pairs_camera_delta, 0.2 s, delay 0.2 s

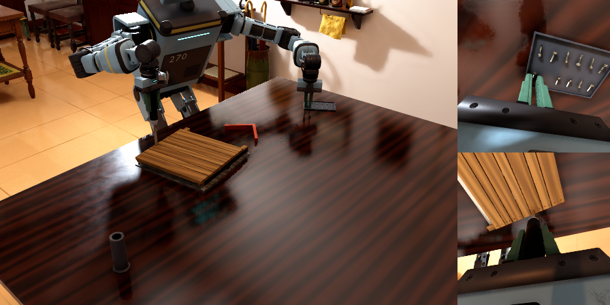R -280 -169 1722, 0 87 49, -67 36 -64, 30. L 370 -223 2185, 0 87 50, 99 7 -12, 9. Base. Camera 920, 0 -87 -50

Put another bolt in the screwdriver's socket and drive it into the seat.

R: position x=+0 y=+5 z=+3 rotation rx=+0.3 ry=+0.1 rz=-0.1 grip=-30 | L: position x=+0 y=+4 z=+1 rotation rx=+0.0 ry=+0.0 rz=-0.1 grip=+1 | base forward=+0 left=+0 turn_left=+0.0
